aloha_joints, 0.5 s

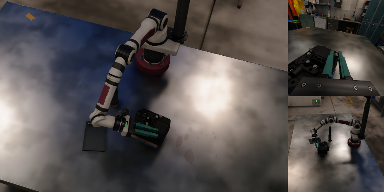R joints 11 75 59 25 117 1, 464 134 107, -19 95 -24, 98 20 3, 15. Camera 1371 277 1568, -59 -13 -80, -29 96 5
[0.187, 1.306, 1.037, 0.442, 2.043, 0.015, 0.18]

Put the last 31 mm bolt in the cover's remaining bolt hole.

[0.225, 1.278, 1.038, 0.400, 2.059, -0.042, 0.18]
